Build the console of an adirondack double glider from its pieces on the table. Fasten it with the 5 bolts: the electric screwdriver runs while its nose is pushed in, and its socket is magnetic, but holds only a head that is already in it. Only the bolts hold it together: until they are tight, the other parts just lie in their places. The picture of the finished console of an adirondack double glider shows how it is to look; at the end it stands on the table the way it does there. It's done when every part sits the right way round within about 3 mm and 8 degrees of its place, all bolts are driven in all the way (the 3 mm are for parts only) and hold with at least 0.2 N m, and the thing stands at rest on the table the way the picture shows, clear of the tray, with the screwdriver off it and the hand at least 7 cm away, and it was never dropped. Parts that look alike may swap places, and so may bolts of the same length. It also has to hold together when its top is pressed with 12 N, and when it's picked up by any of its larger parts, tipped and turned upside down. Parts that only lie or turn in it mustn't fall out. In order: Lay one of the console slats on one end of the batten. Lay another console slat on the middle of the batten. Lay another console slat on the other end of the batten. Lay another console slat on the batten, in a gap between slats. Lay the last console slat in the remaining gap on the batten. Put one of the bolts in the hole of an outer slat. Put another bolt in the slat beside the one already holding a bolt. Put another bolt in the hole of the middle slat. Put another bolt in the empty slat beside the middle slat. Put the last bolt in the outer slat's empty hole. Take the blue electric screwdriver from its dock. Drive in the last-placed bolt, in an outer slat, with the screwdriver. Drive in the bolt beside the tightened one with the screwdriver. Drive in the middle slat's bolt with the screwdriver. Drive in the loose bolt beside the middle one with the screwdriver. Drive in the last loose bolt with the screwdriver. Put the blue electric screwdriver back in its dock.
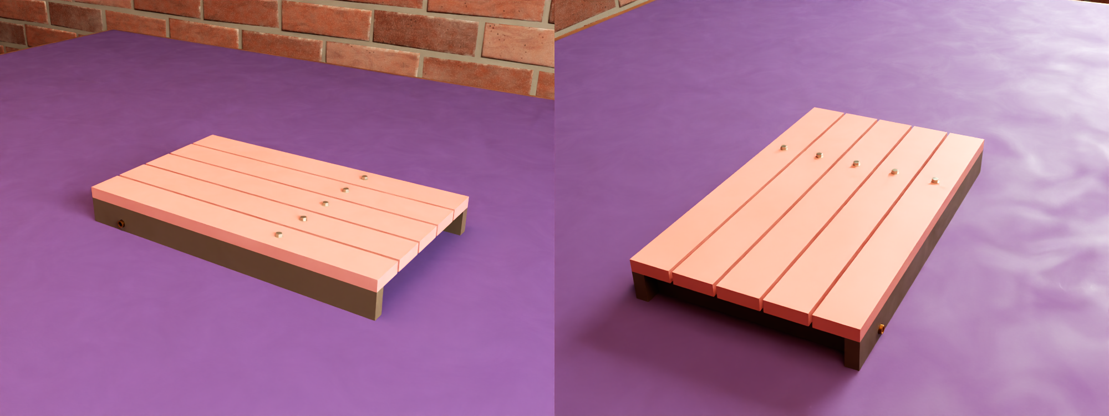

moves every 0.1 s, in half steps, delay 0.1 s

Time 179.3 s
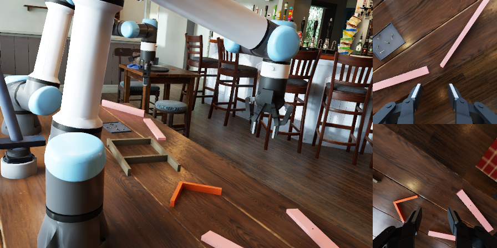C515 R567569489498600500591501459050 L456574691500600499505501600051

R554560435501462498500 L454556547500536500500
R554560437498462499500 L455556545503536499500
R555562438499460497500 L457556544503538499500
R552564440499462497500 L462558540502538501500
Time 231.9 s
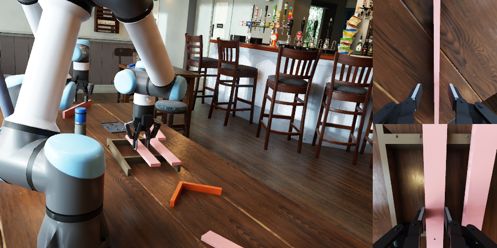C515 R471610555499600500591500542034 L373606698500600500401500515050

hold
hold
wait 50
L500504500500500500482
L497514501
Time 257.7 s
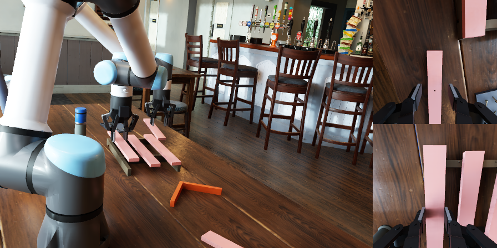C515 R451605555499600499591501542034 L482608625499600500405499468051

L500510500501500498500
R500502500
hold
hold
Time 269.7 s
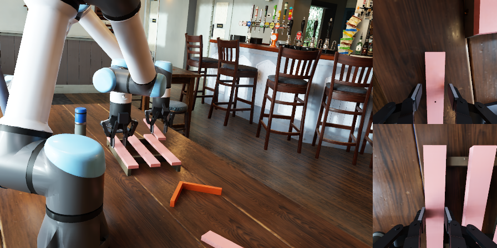C515 R450610555500600500591500542034 L482615625500600500405500468051

L500500500500500500481
hold
hold
hold
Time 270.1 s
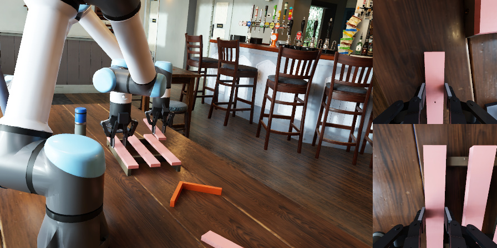C515 R450610555500600500591500542034 L482615625500600500405500468034

hold
L500500500500500500496
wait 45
R499502502500500500514 L500500500500500500490
R499502502500500500509
hold
hold
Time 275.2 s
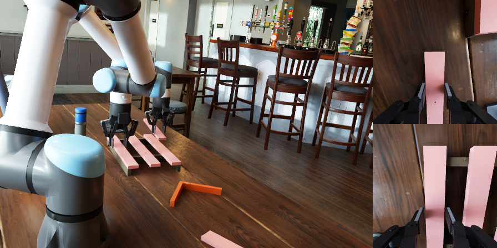C515 R450610555500600500591500542043 L482615625499600500405500468034

R502488496 L501488498
R504466495500502500500 L500464496
R516450481500500500500 L498444479
R536450455500494500500 L494438451500498500500
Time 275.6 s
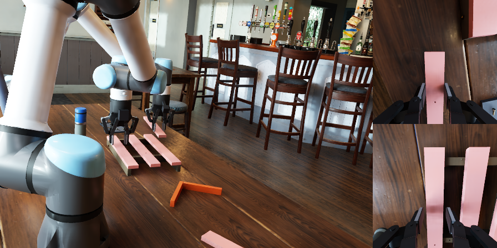C515 R451605554500600501591500541043 L482611624500600500405500468034

R553464432500490500500 L491444423
R559480420498488499500 L491458405500498500500
R561492416498488499507 L490474398500496500500
R565496413498488499500 L489482396
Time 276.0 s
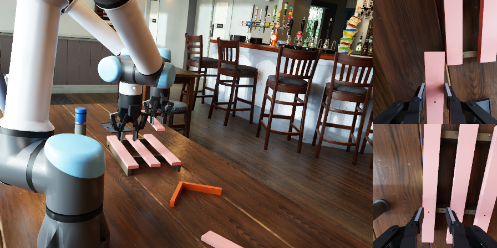C515 R462599539500600501588500548043 L480600607500600500406500466034

R568498410498488499500 L488486393499498502500
R568500415498490499500 L487494395499496502500
R567500417498494499500 L487494395498496499500
R567502417496496498500 L490492394498498499500
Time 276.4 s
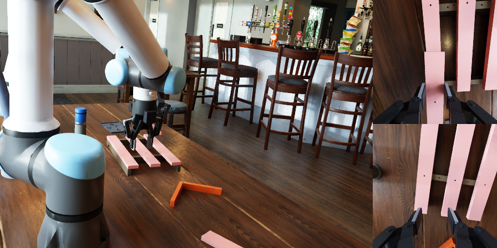C515 R477598521499600501583500555050 L477598584500600500407500463034

R565502418496496498500 L491490392498498499500
R564502419 L489490391
R562502419498498499500 L491492396500496500500
R565502418498500499500 L492496397
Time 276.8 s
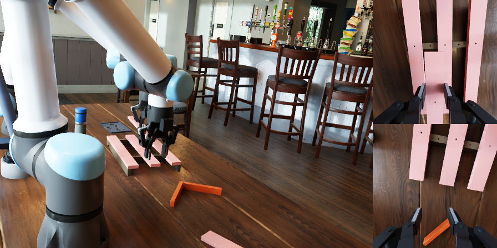C515 R490598503499600501582501557050 L475596560501600499408500462034

R566502416 L492500404497498501500
R566502416498502499500 L491504414498498499500
R566500414498504499500 L491512425498498499500
R566500414496504498500 L494520438
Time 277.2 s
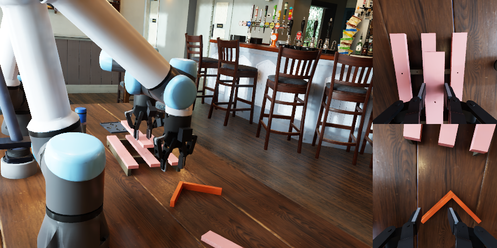C515 R504599485498600501583501556050 L473597540501600499409500459034

R566498414496504498500 L496526452
R565498411 L498530466500498500500
R565500413498502499500 L499528482
R566504414 L501522494
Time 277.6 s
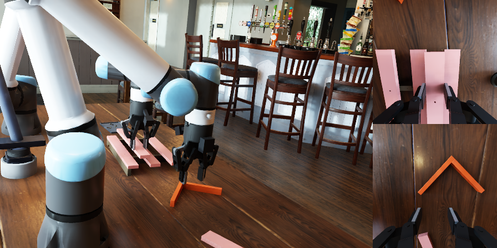C515 R518598466498600501584501554050 L472603531500600499409500458034

R569504413 L501514498
R568502415496498498500
R570500416496496498500
R571500414498494499500
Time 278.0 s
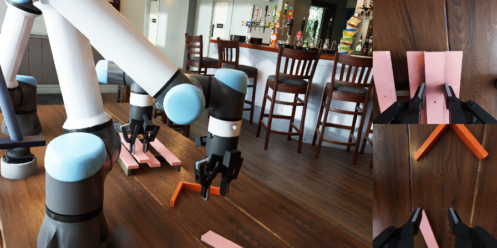C515 R532599447499600501583501555050 L472605530501600499409500458034

R566500414498492499500
R566500414498490499500
R566502414498488499500
R565504411498486499500
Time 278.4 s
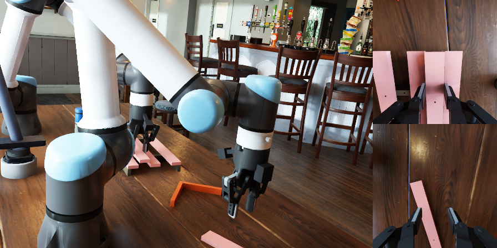C515 R547599429498600501580501560050 L472605531501600499409500458034

R564504415498484499500
R564506419498482499500
R561510425499482497500
R556514431499484497500
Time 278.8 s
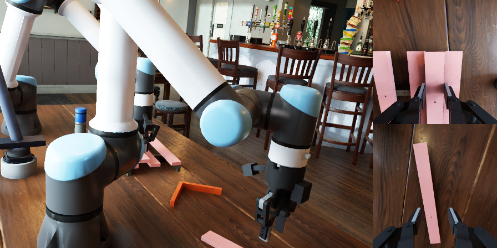C515 R560600411498600501571501570050 L472605531501600499409500458034

R548518439498486499500
R539520450498488499500
R529524461498492499500
R521528474499496497500
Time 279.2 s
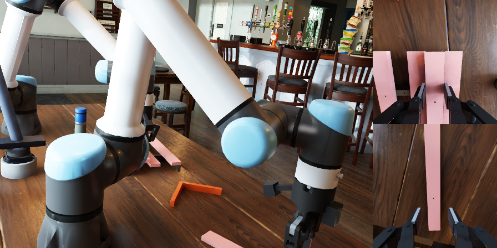C515 R570604399498600501564500577050 L472605531501600499409500458034

R512526484
R506522492
R503514499
hold
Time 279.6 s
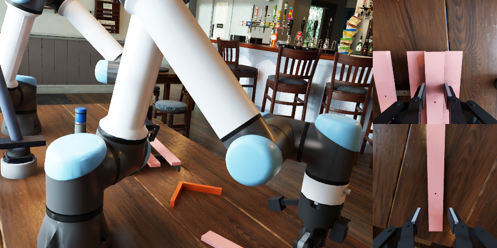C515 R572609395499600501563500577050 L472605531501600499409500458034

hold
R500500500
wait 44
L500500500
L501504498
L501508498502500501500
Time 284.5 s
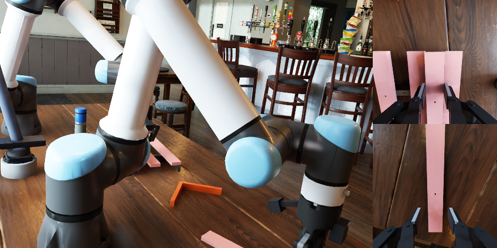C515 R572610396499600501563500577050 L472605531501600499409500458034

L501510498
L500508500
L500508500
L500508500
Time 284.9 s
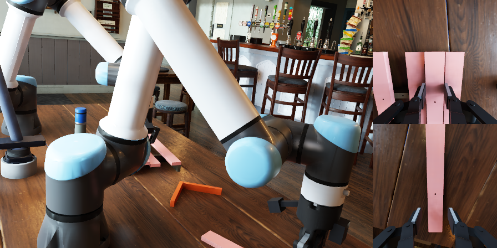C515 R572610396499600501563500577050 L472607530500600499409500458034

hold
hold
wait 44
L497500501
L497500501500502500500
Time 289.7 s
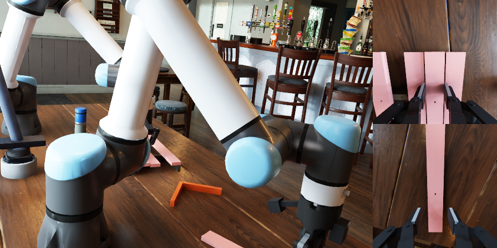C515 R572610396499600501563500577050 L472608530500600499409500458034

L497502501
hold
L500504500
hold
L500500500
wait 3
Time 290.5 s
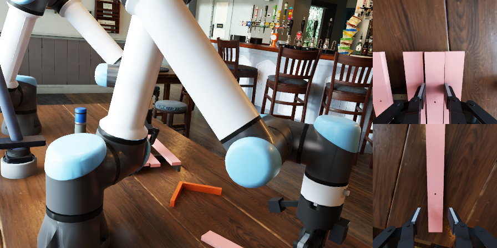C515 R572610396499600501563500577050 L472608530500600499409500459034

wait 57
R503506499
R503516497
R503524499
R502522501
R502518501
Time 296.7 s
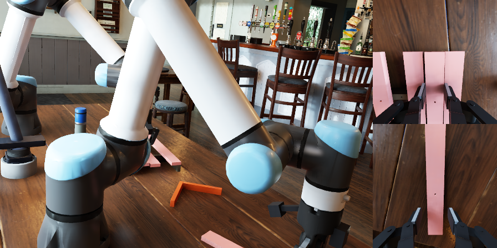C515 R573612395499600501563500577050 L472608530501600499409500459034

R500514500
R500510500
hold
R500500500
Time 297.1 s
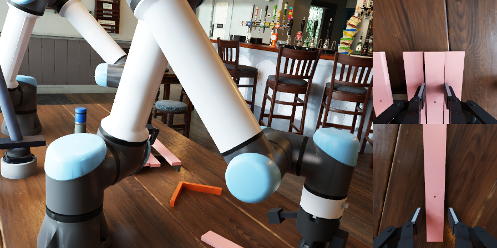C515 R573616395499600501563500577050 L472608530501600499409500459034

R500498500498500499481
R500500500
hold
hold
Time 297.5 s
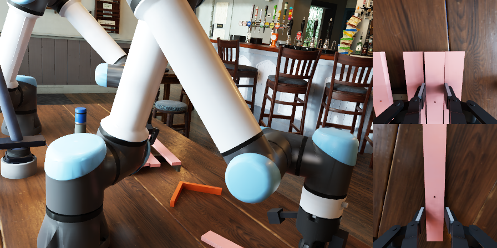C515 R573615395500600500563500577034 L472608530501600499409500459034

hold
R498502499500500500496
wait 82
R500500500500500500490 L500500500500500500515
L500500500500500500509
